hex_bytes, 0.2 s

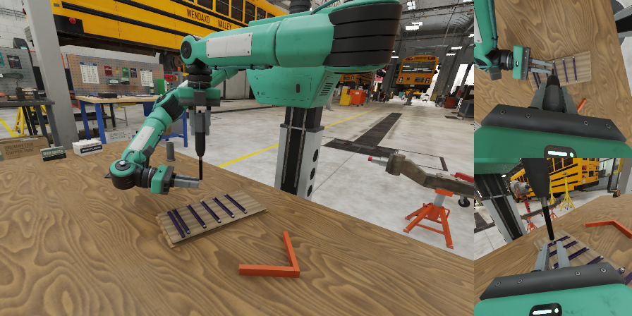R -120 299 607, 98 16 13, 13 0 -99, 16. L -102 133 610, 0 100 0, 98 0 18, 30. Base. Camera 1155, 1 33 94, 100 -4 0

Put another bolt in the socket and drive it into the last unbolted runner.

8057FE6B0800800800DAB7B77E98217FC8017C7D1F800800800
